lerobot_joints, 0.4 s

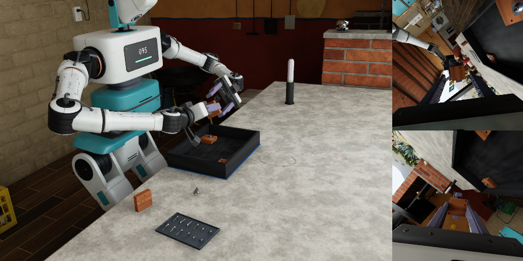R joints 70 54 -89 104 -17 38 54, 432 -11 188, 0 98 -18, -87 -9 -49, 54. L joints 35 58 -53 109 -29 40 -32, 423 49 188, 13 -99 -5, 49 11 -87, 74. Torso joints 305. Base. Camera 1050 -1151 637, -48 80 -38, 87 49 -5
{"right_j1.pos": 69.5, "right_j2.pos": 54.3, "right_j3.pos": -88.9, "right_j4.pos": 104.3, "right_j5.pos": -16.9, "right_j6.pos": 37.9, "right_j7.pos": 53.6, "right_grip.pos": 42, "left_j1.pos": 34.9, "left_j2.pos": 58.2, "left_j3.pos": -53.5, "left_j4.pos": 109.5, "left_j5.pos": -29.1, "left_j6.pos": 39.6, "left_j7.pos": -31.8, "left_grip.pos": 58, "t1.pos": 305.2, "forward.pos": 0.0, "left.pos": 0.0, "turn_left.pos": 0.0}

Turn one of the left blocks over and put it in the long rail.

{"right_j1.pos": 69.5, "right_j2.pos": 54.3, "right_j3.pos": -88.8, "right_j4.pos": 104.2, "right_j5.pos": -16.9, "right_j6.pos": 38.0, "right_j7.pos": 53.6, "right_grip.pos": 33, "left_j1.pos": 35.9, "left_j2.pos": 56.8, "left_j3.pos": -54.5, "left_j4.pos": 109.3, "left_j5.pos": -30.3, "left_j6.pos": 38.5, "left_j7.pos": -30.9, "left_grip.pos": 58, "t1.pos": 305.2, "forward.pos": 0.0, "left.pos": -0.1, "turn_left.pos": 0.0}
